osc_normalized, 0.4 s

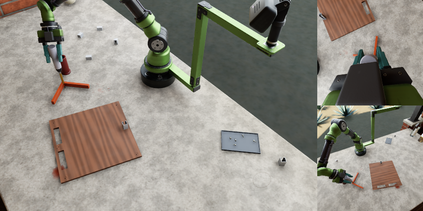R 400 -202 174, 29 49 -82, 87 -50 1, 39. Camera 659 857 970, -41 -54 -74, -79 61 0

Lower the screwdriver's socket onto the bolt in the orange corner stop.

[-0.011, 0.009, 0.000, -0.001, 0.004, 0.163, 0.38]
